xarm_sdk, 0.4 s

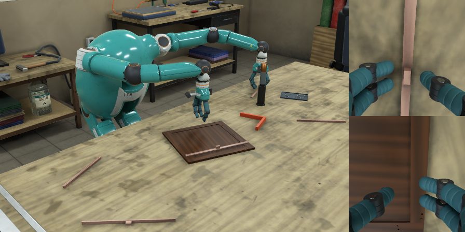R 583 45 70, 0 0 -100, -95 32 0, 29, tips 0 -23 146, 12 22 146, -12 22 147. L 455 682 22, -1 0 -100, 94 33 -1, 30, tips 0 24 146, 12 -23 147, -12 -23 147. Base. Camera 1701 -1177 813, -67 62 -41, 69 73 -1
right.set_servo_cartesian([583.5, 45.1, 70.0, -179.9, -0.1, -108.4])
right.set_gripper_position(192)
right.move_thumb(0.0, -23.4, 145.6)
right.move_index(11.5, 22.2, 146.5)
right.move_middle(-11.5, 22.2, 146.5)
left.set_servo_cartesian([455.4, 681.8, 22.2, -179.7, -0.1, 109.4])
left.set_gripper_position(202)
left.move_thumb(0.0, 24.0, 145.7)
left.move_index(11.5, -23.0, 146.6)
left.move_middle(-11.5, -23.0, 146.6)
base.move(0.0, 0.0, 0.0)

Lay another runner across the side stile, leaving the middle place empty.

right.set_gripper_position(194)
right.move_thumb(0.0, -23.7, 145.8)
right.move_index(11.5, 21.6, 146.5)
right.move_middle(-11.5, 22.3, 146.5)
left.set_servo_cartesian([455.6, 681.8, 16.0, -179.7, -0.1, 109.4])
left.set_gripper_position(206)
left.move_thumb(0.0, 24.9, 144.6)
left.move_index(11.5, -22.7, 146.7)
left.move_middle(-11.5, -22.7, 146.7)
